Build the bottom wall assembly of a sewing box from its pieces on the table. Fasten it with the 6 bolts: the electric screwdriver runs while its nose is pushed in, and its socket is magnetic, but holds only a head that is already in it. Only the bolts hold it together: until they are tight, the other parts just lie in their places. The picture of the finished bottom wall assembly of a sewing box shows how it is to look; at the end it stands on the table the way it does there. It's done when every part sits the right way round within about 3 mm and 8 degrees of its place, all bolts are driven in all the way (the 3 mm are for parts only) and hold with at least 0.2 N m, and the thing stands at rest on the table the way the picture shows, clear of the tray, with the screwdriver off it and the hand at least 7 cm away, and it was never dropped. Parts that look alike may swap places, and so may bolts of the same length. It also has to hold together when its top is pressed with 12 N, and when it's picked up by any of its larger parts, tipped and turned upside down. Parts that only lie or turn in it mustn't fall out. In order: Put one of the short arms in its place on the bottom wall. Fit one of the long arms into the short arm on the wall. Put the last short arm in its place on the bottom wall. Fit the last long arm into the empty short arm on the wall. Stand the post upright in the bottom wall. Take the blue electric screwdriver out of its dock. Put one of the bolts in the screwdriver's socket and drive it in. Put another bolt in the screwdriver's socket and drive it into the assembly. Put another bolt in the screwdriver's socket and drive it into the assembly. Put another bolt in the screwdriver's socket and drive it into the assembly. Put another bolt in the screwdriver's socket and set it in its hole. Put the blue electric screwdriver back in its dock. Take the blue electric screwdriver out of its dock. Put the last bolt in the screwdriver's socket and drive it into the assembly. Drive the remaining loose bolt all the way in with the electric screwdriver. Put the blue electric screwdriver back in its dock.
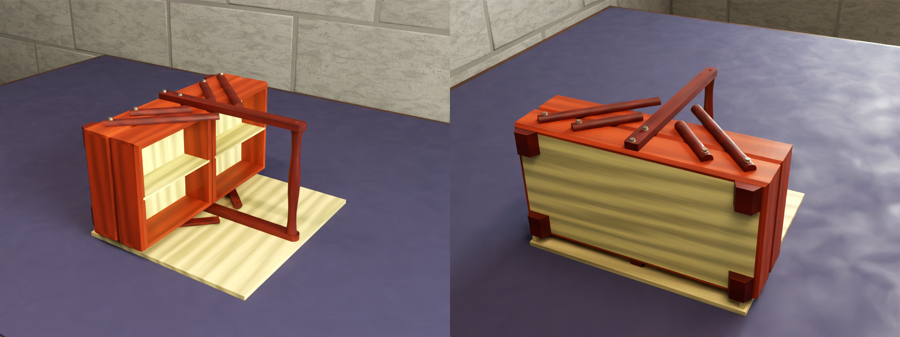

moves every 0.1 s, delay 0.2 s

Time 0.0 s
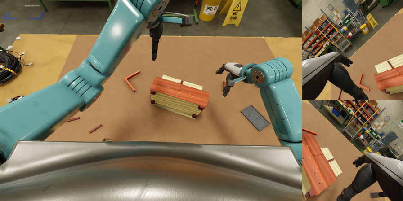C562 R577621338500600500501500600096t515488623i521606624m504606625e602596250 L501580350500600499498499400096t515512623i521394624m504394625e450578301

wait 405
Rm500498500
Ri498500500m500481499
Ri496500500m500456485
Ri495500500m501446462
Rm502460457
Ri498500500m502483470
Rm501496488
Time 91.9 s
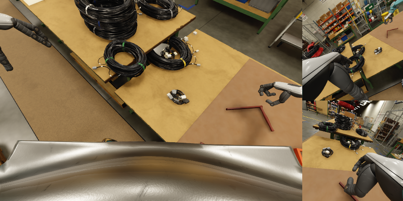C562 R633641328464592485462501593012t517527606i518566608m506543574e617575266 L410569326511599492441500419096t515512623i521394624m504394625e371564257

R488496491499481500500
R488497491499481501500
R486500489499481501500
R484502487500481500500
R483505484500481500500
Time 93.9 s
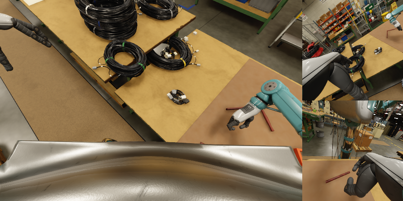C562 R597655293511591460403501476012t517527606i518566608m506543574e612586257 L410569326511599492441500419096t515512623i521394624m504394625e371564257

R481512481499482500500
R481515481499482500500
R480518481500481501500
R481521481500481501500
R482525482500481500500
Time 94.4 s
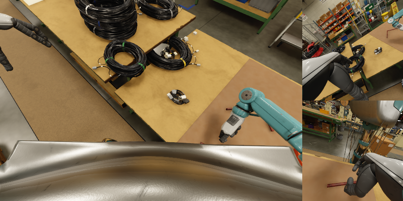C562 R589661284523591465415501447012t517527606i518566608m506543574e609589255 L410569326511599492441500419096t515512623i521394624m504394625e371564257

R483527483500481500500
R483528484500481500500
R483528484500482500500
R485525486500484500500
R490518489500489500500
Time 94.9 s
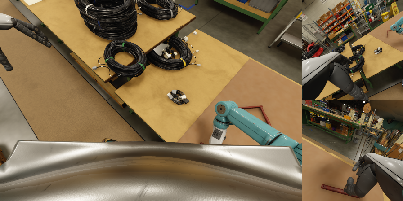C562 R580674275533591475439500421012t517527606i518566608m506543574e601596255 L410569326511599492441500419096t515512623i521394624m504394625e371564257

R494511493500493500500
hold
R499501499500499500500
hold
R500500500
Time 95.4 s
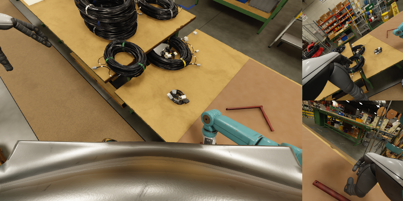C562 R575683270537591481454500411012t517527606i518566608m506543574e595599255 L410569326511599492441500419096t515512623i521394624m504394625e371564257

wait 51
R504504503
R510509506
R517515511
R523520515
R522520513500500499500
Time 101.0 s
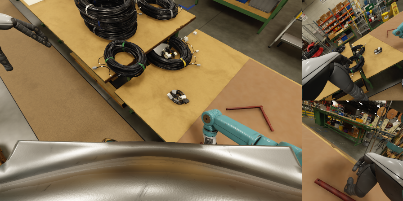C562 R577685271537591481454500411012t517527606i518566608m506543574e594599257 L410569326511599492441500419096t515512623i521394624m504394625e371564257

R516517509
R508515505
R503513502
R500509500
hold
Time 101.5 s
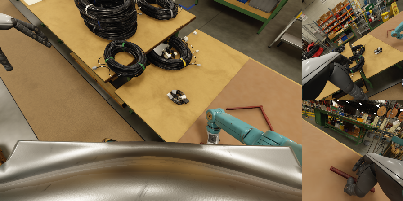C562 R586695277538590480454500411012t517527606i518566608m506543574e585600266 L410569326511599492441500419096t515512623i521394624m504394625e371564257

hold
hold
hold
hold
hold
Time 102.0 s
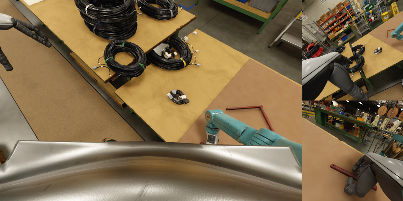C562 R586696277538590481454500411012t517527606i518566608m506543574e584601266 L410569326511599492441500419096t515512623i521394624m504394625e371564257

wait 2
R500501500
R500502500
R500503501
R501503500
R500503500
hold
Ri499500500
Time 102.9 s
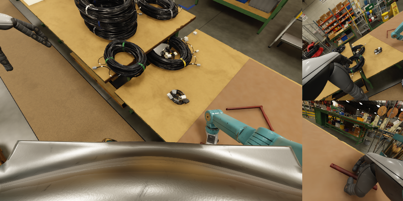C562 R586697277538590481454500411012t518528606i518566608m506543574e583601267 L410569326512599492441500419096t515512623i521394624m504394625e372564257

R501503500t499499501
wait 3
R500502500500501500500i499500501
Rt499498502
hold
hold
Ri499501501
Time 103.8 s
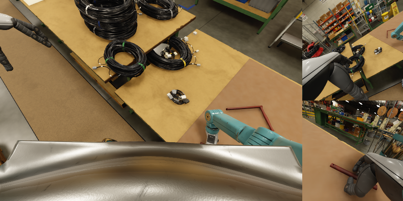C562 R586697277538590480454500411012t518528606i517566608m506543574e583601267 L410569326512599492441500419096t515512623i521394624m504394625e372564257

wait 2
Rt499500502i500499501
Rt500504500i501495500
hold
R501503499i501495500
Rt499503500i500495500
hold
Rt499503500i500496500
Ri500496501
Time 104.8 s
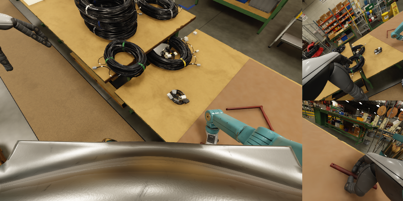C562 R586697277538590480454500411005t518531606i518560607m506543574e583601267 L410569326512599492441500419096t515512623i521394624m504394625e372564257

Rt499503501i500496501
Rt500499500i500499500
Rt500502498i501498498m500500498
Rt500504497i501497497m500500497
Rt500504498m500500497
Rt499504499i500495499m500500497
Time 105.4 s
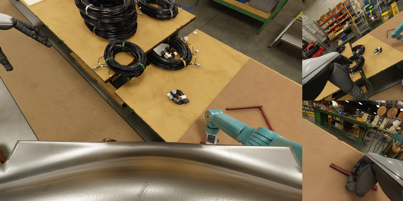C562 R586697277538590480454500411002t518533606i519557607m506543573e583601267 L410569326511599492441500419096t515512623i521394624m504394625e371564257

Rm500500497
Rm500500497
Rt500504498i501495498m500500497
Rm500500497
Rm500500497
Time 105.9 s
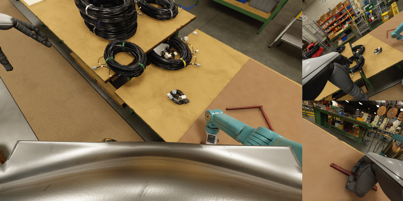C562 R586697277538590480454500411002t518534606i518557608m507544569e583601267 L410569326512599492441500419096t515512623i521394624m504394625e371564257

Rm500500497
R501495499e506501492
R501487500m500501498
R503480501500504500500
R503478502500508500500m500501499
R504477504500513499500
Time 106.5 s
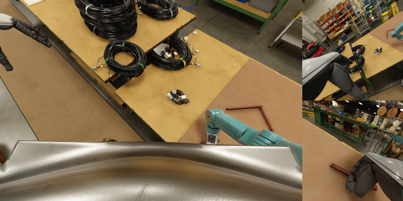C562 R586694277538590480453500412002t518534606i519557608m507544563e588600263 L410569326511599492441500419096t515512623i521394624m504394625e371564257

R505477505500517499500
R506476506501519500500
R506475506501519500500
R506475506500519499500
R506475506500519499500
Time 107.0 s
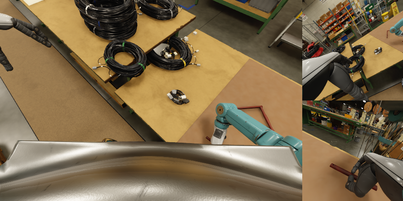C562 R588682279533590473434502425002t518534606i519557608m507545563e597597259 L410569326512599492441500419096t515512623i521394624m504394625e371564257

R506475506500519500500
R506475506500519500500
R506476506500519500500
R506476505500519499500
R507476505500519499500
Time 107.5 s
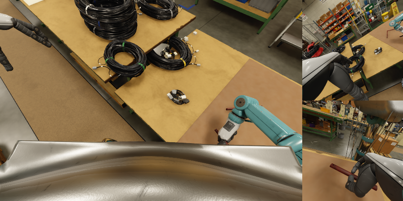C562 R591668282522590463411503455002t518534606i519557608m507545563e607592252 L410569326512599492441500419096t515512623i521394624m504394625e371564257

R507476505501519500500
R507475506501519500500
R506475506500519499500
R507478507500519499500
R509481508500519500500
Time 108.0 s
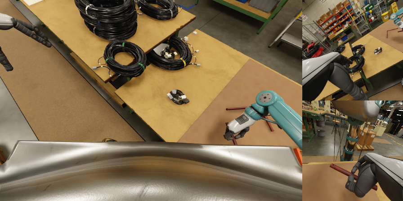C562 R594655285509591459401505489002t518534606i519557608m507545563e615586245 L410569326512599492441500419096t515512623i521394624m504394625e371564257

R512484510500519500500
R514488512500519500500
R516492514500519500500
R517494516500519499500
R518495517499519499500
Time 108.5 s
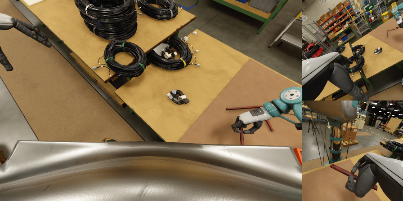C562 R599646290495591458403506523002t518534606i519557608m507545563e618582241 L410569326512599492441500419096t515512623i521394624m504394625e371564257

R518495517499519499500
R518496517500519499500
R518496517500519499500
R518496517500519499500
R518496517500519499500
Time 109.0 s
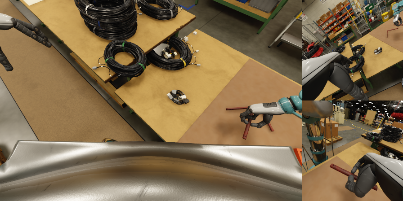C562 R607643298483590460415507552002t518534606i519557608m507545563e619581242 L410569326511599492441500419096t515512623i521394624m504394625e371564257

R518495516500518499500
R518495516500518499500
R518496517500519499500
R517497516499519499500
R517497516499519499500
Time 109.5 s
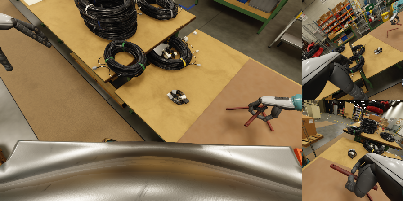C562 R616641308472590468438508578002t518534606i519557608m507545563e619580243 L410569326511599492441500419096t515512623i521394624m504394625e371564257

R517497515500519499500
R516498515500519499500
R515500514500519500500
R515500515500519500500
R515499514500518499500
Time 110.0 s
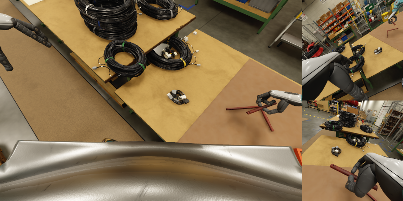C562 R625640316463590478468510594002t518534606i519557608m507545563e620580244 L410569326511599492441500419096t515512623i521394624m504394625e371564257

R512499511499514499500
R508500507499509500500
R504500504500505500500
hold
hold
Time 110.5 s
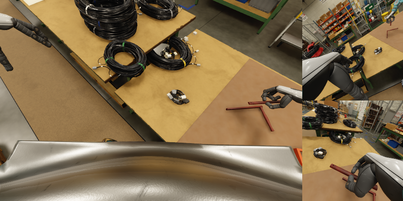C562 R631639323458590488495511599002t518534606i519557608m507545563e619580245 L410569326511599492441500419096t515512623i521394624m504394625e371564257

hold
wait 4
B500499500
B497495497
B492488492
B486479486
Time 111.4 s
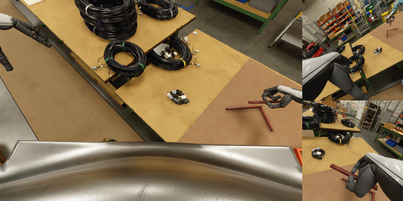C562 R632639323459590489497511599002t518534606i519557608m507545563e619581245 L410569326512599492441500419096t515512623i521394624m504394625e371564257

B480471481
B476463477
B472458473
B468453470
B465449467
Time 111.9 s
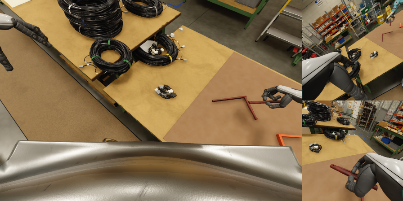C562 R632639323459590489497511599002t518534606i519557608m507545563e617581247 L410569326512599491441500419096t515512623i521394624m504394625e369564257

B464447465
B463446465
B462445465
B463446465
B465448466
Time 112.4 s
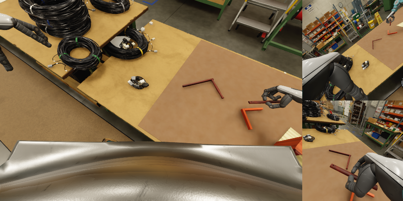C562 R632639323458590489497511599002t518534606i519557608m507545563e616581248 L410569325511599491441500419096t515512623i521394624m504394625e368564257

B468452469
B471457472
B475463475
B479469480
B484476485
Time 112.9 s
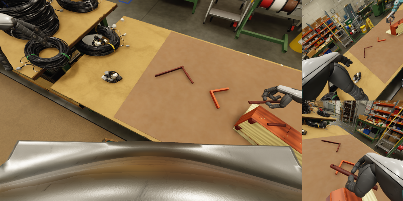C562 R631639323458590489497511599002t518534606i519557608m507545563e616581247 L410569326511599492441500419096t515512623i521394624m504394625e369564257

B490484490
B495493495
Ri501495497
R498499501500500499500
hold
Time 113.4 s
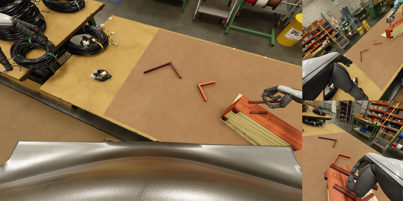C562 R631639323458590489497511599002t518534606i519557608m507545563e619581245 L410569326511599492441500419096t515512623i521394624m504394625e371564257

hold
hold
R500500500
hold
hold
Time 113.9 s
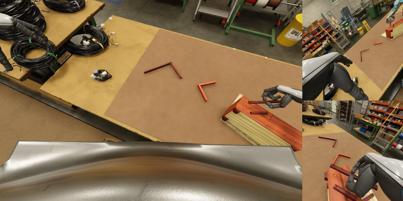C562 R632639323459590489497511599002t518534606i519557608m507545563e619581244 L410569326511599492441500419096t515512623i521394624m504394625e371564257

hold
hold
hold
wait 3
R500503500
R500509500
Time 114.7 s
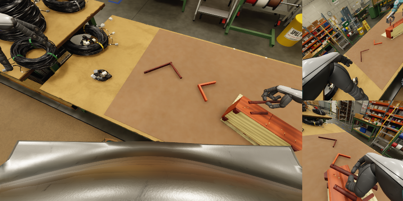C562 R632639323459591489497511599002t518534606i519557608m507545563e619581244 L410569326511599492441500419096t515512623i521394624m504394625e371564257

R501516501
R501521501
R500522501
R500518501
R500512501
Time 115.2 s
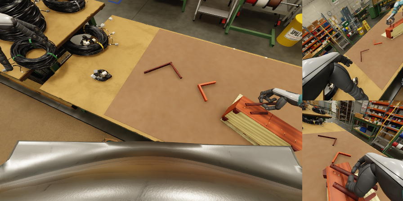C562 R632647324459590489497511599002t518534606i519557608m507545563e617583248 L410569326511599492441500419096t515512623i521394624m504394625e371564257

hold
hold
R500500500
hold
hold
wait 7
